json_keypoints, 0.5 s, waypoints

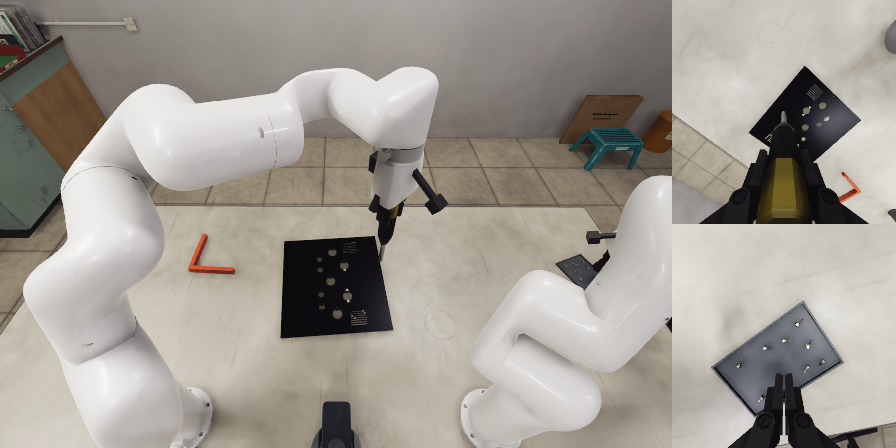R 424 -736 62, 2 14 -99, 97 -25 -1, 2. L 388 -111 316, -1 0 -100, -70 71 0, 33. Camera -82 0 806, 66 0 -75, 0 -100 0
{"right": {"points": [421.0, -753.0, 181.2, 413.4, -733.0, 62.6, 434.6, -738.5, 62.3]}, "left": {"points": [388.8, -110.9, 436.2, 369.5, -92.1, 316.3, 406.8, -129.6, 316.1]}}

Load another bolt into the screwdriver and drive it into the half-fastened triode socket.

{"right": {"points": [434.9, -694.4, 224.9, 421.2, -651.1, 113.4, 436.5, -663.0, 108.6]}, "left": {"points": [388.7, -111.3, 437.3, 381.0, -104.1, 317.3, 395.2, -118.4, 317.3]}}
